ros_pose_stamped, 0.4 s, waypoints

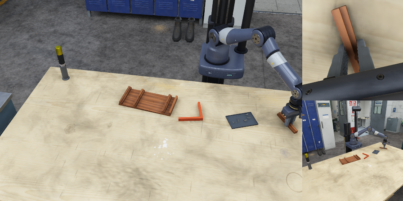R 548 404 15, 0 0 -100, 51 -86 0, 18. Base. Camera 1846 -49 1256, -73 -16 -67, -20 98 -2
pose: {position: {x: 0.5481, y: 0.4041, z: 0.0147}, orientation: {x: -0.964, y: -0.266, z: 0.001, w: 0.001}}
gripper: {position: 0.0182}
base: {forward: 0.0000, left: 0.0000, turn_left: 0.000}

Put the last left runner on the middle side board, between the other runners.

pose: {position: {x: 0.5481, y: 0.4041, z: 0.0167}, orientation: {x: -0.965, y: -0.262, z: 0.000, w: 0.001}}
gripper: {position: 0.0005}
base: {forward: 0.0000, left: 0.0005, turn_left: 0.000}
